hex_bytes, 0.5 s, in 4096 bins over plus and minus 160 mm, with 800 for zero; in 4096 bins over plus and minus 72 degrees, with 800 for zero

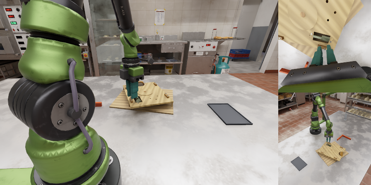R -32 240 495, 0 100 0, 63 0 -78, 18. Camera 314, -1 43 90, 100 1 0

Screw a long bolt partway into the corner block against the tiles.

80E7FB82F800800800CFF
